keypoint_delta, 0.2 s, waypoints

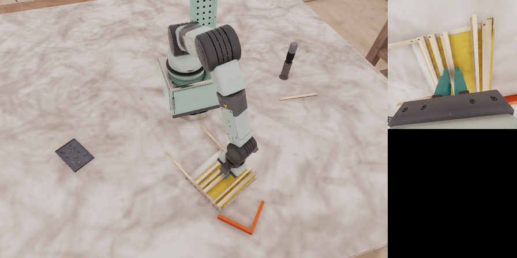R 124 964 551, -13 98 14, 67 19 -72, 14. Camera 1010, 0 78 62, 100 0 0

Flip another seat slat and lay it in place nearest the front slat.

R501502500503501497497499504
